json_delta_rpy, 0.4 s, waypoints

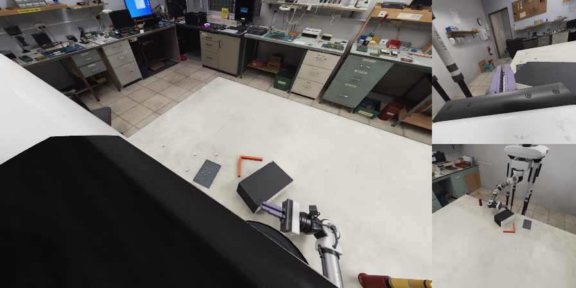R 486 -6 128, -25 96 12, 97 25 1, 6. Base. Head 35 50. Camera 233 44 710, 53 37 -77, 57 -82 0

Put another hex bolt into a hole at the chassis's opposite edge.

{"arm": {"position": {"x": 9.3, "y": 3.2, "z": -3.0}, "rotation": {"roll": 0.1, "pitch": 0.4, "yaw": 0.0}, "grip": 0.00}, "head": {"pan": -0.1, "tilt": 0.0}}
